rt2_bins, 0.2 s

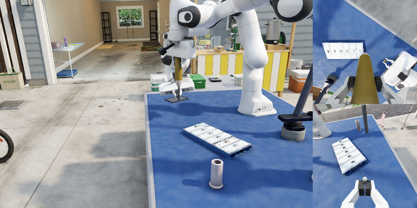R 523 -260 916, 0 90 -43, 99 -6 -14, 2. L 540 -106 1119, 1 0 -100, 49 -87 1, 35. Camera 710 1047 1322, -5 -94 -33, -100 6 -3

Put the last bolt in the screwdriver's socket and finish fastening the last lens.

0 136 163 126 146 114 132 241 128 128 128 128 128 128 176
